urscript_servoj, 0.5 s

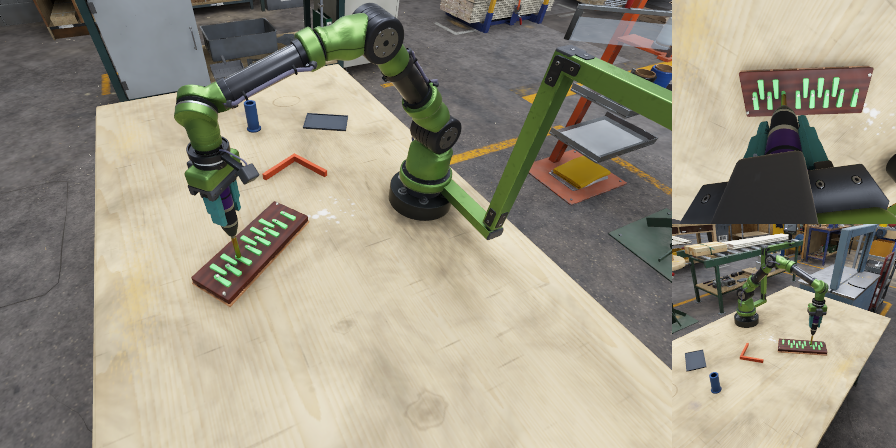R joints -8 34 -8 73 -20 86 22, 501 26 931, 0 0 -100, -73 -68 0, 37. Camera 520 583 1430, -29 -63 -72, -91 41 1
servoj([-0.1478, 0.6007, -0.1465, 1.2824, -0.3561, 1.4966, 0.3906])
rq_move(155)

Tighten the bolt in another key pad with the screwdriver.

servoj([-0.1449, 0.6104, -0.1431, 1.1613, -0.4141, 1.6373, 0.3022])
rq_move(183)
